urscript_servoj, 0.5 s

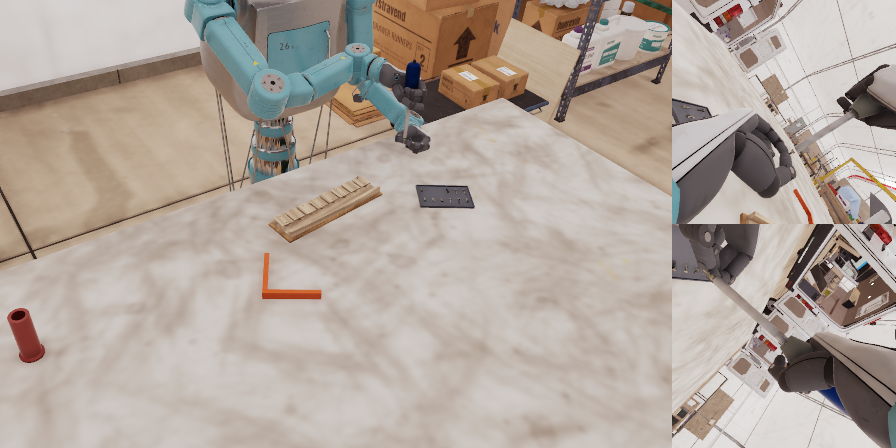R joints 72 1 -89 102 -22 -84 -5, 537 92 287, 93 -35 -4, 35 94 -2, 0, tips 37 64 102, 19 34 73, 6 33 72. L joints 2 8 -4 91 124 -38 -17, 486 110 134, 23 -94 24, -97 -24 -2, 0, tips 18 -40 106, 19 -52 108, 6 -43 70. Torso joints 291. Base. Camera 1548 -922 1060, -61 47 -64, 57 82 6
servoj([1.2566, 0.0128, -1.5556, 1.7832, -0.3844, -1.4652, -0.0955]) # right
rq_move(255) # right
set_thumb([0.037, 0.064, 0.102]) # right
set_index([0.019, 0.034, 0.073]) # right
set_middle([0.006, 0.033, 0.072]) # right
servoj([0.0303, 0.1317, -0.0633, 1.5869, 2.1618, -0.6702, -0.3032]) # left
rq_move(255) # left
set_thumb([0.018, -0.040, 0.106]) # left
set_index([0.019, -0.052, 0.108]) # left
set_middle([0.006, -0.043, 0.070]) # left
set_torso([0.291])
set_base([0.000, 0.000, 0.0000])

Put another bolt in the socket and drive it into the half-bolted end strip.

servoj([1.2565, 0.0127, -1.5510, 1.7858, -0.3782, -1.4664, -0.0971]) # right
set_thumb([0.035, 0.066, 0.102]) # right
set_index([0.022, 0.047, 0.056]) # right
set_middle([0.006, 0.043, 0.055]) # right
servoj([0.0296, 0.1362, -0.0664, 1.5986, 2.1581, -0.6624, -0.2933]) # left
set_thumb([0.018, -0.041, 0.106]) # left
set_index([0.019, -0.051, 0.107]) # left
